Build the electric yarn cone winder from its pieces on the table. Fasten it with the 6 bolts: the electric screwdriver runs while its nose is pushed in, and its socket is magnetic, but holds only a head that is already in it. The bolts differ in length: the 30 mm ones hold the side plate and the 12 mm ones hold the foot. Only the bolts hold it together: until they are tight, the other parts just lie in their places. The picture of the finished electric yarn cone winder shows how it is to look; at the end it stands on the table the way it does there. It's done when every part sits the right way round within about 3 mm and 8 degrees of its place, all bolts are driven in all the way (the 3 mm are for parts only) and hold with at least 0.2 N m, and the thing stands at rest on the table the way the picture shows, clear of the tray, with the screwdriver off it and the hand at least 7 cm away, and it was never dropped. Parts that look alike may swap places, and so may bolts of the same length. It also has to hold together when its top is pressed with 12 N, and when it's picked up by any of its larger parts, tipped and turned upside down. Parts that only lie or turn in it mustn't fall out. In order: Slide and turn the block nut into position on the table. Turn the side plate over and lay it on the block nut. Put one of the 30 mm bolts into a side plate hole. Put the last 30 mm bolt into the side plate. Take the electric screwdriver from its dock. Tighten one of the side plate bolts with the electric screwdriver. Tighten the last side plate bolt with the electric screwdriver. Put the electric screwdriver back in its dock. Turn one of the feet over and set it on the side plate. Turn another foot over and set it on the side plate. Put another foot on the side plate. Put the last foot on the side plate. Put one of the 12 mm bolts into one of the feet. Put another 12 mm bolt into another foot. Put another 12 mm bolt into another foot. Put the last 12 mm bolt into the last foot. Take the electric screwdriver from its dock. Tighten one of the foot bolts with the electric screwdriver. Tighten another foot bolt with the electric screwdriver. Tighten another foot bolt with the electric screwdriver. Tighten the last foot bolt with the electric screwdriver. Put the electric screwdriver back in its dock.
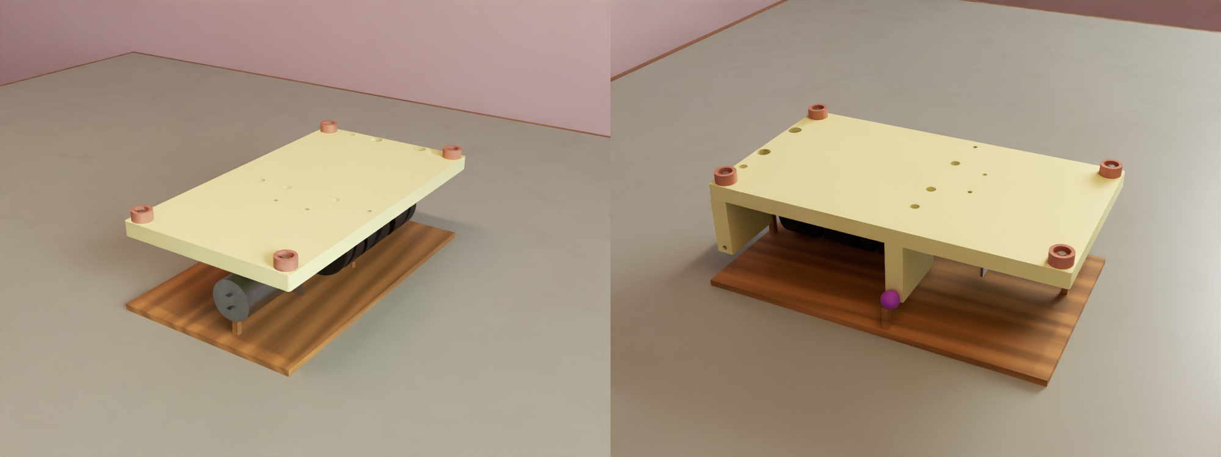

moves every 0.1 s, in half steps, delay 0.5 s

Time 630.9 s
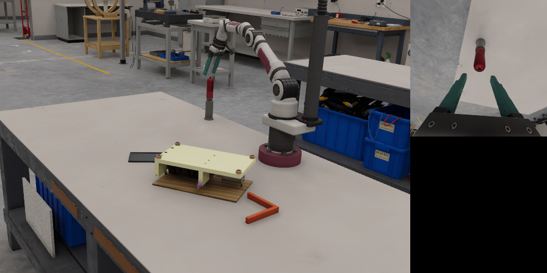C519 R509618837474594522436500423056

hold
hold
hold
hold
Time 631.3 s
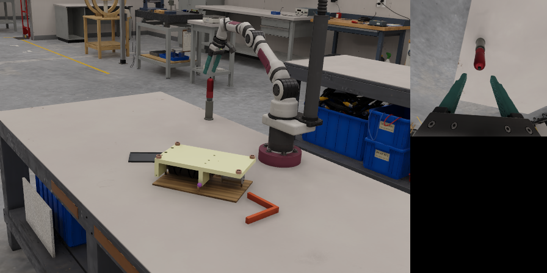C519 R509618837474594522436500423056

hold
hold
hold
hold
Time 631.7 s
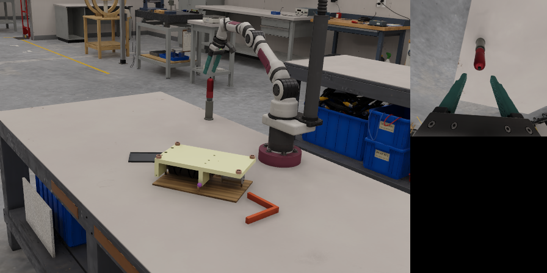C519 R509618837474594522436500423056

done
